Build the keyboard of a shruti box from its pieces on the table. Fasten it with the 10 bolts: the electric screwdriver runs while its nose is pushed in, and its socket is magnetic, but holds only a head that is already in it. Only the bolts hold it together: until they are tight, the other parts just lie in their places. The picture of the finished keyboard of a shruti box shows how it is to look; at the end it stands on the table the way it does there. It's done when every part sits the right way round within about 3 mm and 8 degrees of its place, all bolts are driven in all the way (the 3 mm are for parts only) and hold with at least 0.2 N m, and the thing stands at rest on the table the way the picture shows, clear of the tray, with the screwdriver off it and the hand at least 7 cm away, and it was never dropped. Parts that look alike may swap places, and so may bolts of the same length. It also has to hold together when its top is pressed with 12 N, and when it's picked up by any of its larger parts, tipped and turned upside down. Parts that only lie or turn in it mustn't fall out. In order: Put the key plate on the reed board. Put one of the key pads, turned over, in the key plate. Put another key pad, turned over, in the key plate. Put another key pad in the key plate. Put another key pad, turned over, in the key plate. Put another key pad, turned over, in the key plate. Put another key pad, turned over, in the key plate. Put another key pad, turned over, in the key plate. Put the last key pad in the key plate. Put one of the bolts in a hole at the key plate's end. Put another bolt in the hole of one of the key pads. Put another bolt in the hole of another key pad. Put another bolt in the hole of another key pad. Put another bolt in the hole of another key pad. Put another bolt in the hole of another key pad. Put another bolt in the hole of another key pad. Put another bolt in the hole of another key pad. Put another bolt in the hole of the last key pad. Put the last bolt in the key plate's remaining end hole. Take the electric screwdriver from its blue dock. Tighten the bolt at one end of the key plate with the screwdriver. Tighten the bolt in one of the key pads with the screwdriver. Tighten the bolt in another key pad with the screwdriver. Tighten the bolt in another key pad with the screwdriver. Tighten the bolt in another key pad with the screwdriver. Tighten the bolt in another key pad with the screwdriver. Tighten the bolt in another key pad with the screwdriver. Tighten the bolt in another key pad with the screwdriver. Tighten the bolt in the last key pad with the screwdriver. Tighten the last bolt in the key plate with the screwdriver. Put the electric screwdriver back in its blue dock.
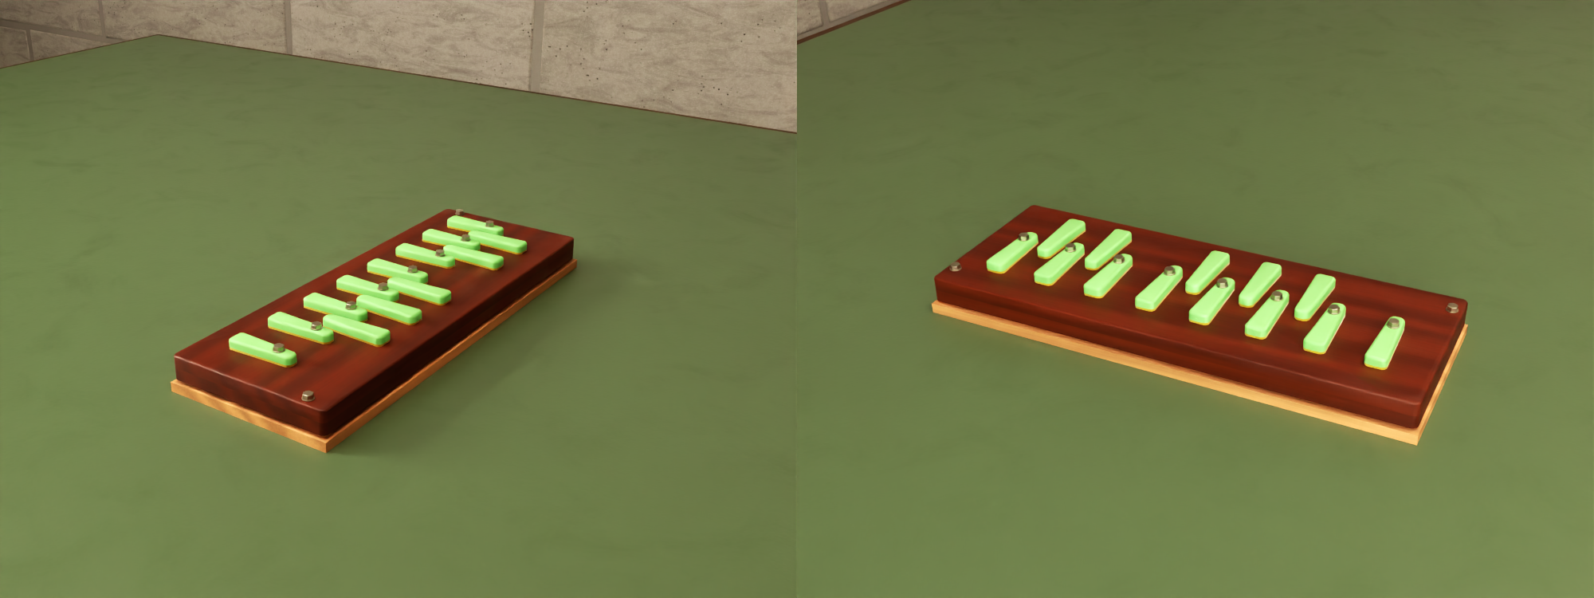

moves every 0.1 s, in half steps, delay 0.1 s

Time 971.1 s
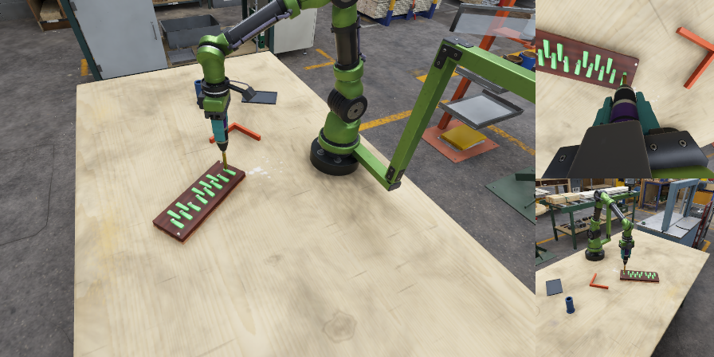C546 R467625412499600500508500600037e538537428

R500506500
hold
hold
hold
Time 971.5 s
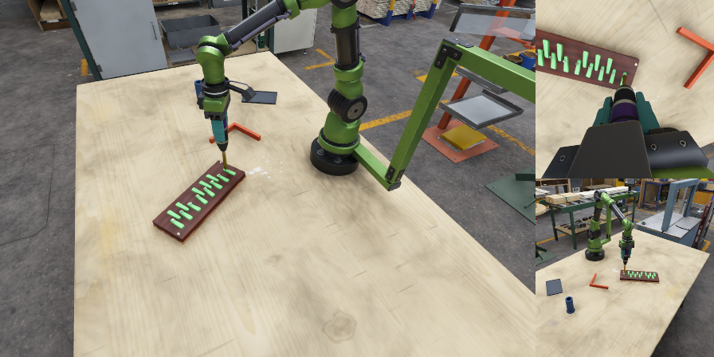C546 R467625412500600500508500600037e538537428

hold
hold
hold
hold
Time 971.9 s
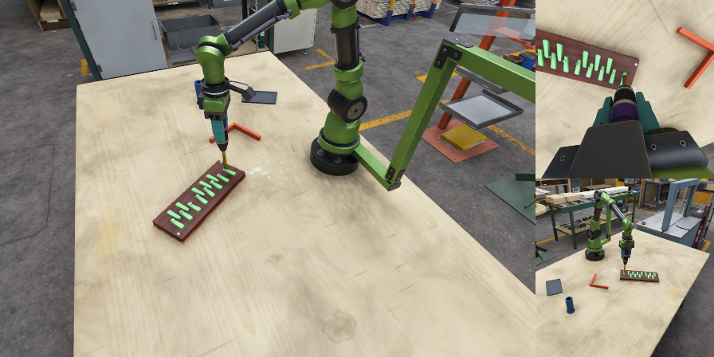C546 R467625412500600500508500600037e538537428

R500506500
hold
hold
hold
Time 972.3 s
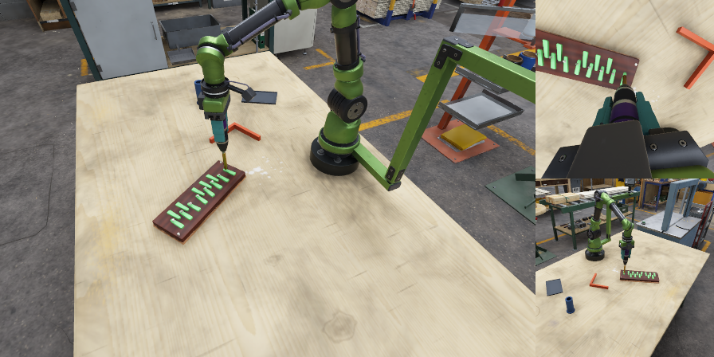C546 R467625412500600500508500600037e537537428

hold
hold
hold
hold
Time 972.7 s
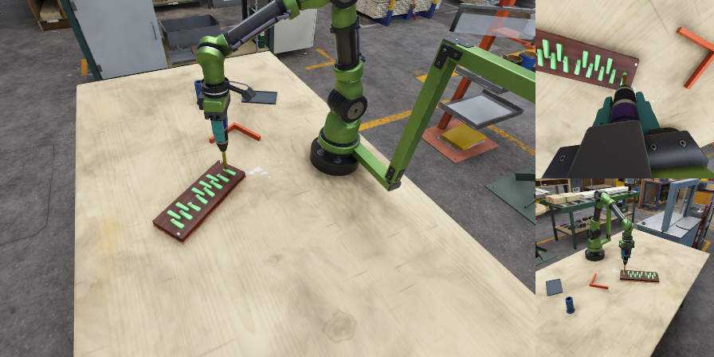C546 R467625412500600500508500600037e537537428

hold
hold
hold
hold
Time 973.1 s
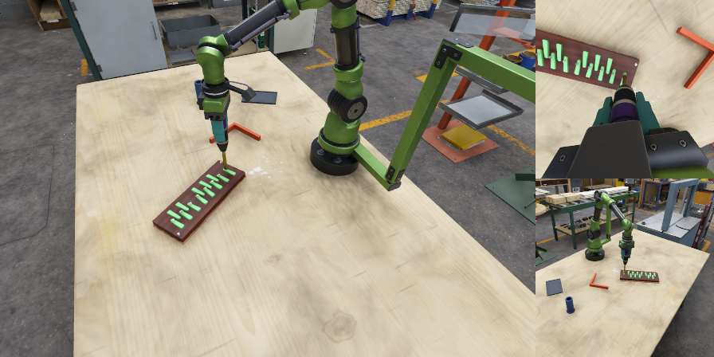C546 R467625412500600500508500600037e537537428

hold
hold
R501506502
hold
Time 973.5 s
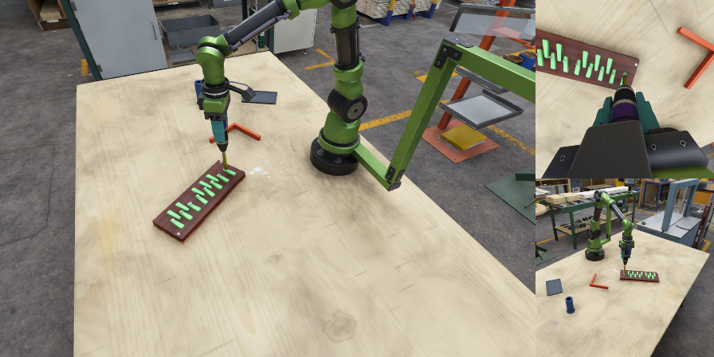C546 R467626412500600500508500600037e537537428

R500504500
hold
hold
hold
